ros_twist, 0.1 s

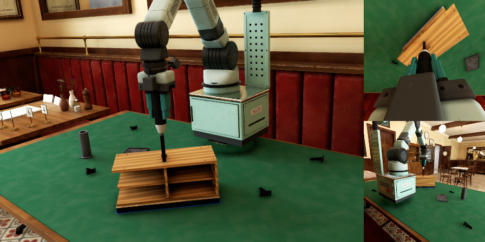R 489 108 287, 0 0 -100, 24 -97 0, 33. Camera 1178 846 573, -69 -66 -30, -67 74 -8

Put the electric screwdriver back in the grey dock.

twist: {linear: {x: -0.005, y: 0.005, z: 0.040}, angular: {x: 0.00, y: 0.00, z: 0.00}}
gripper: {position: 0.000}
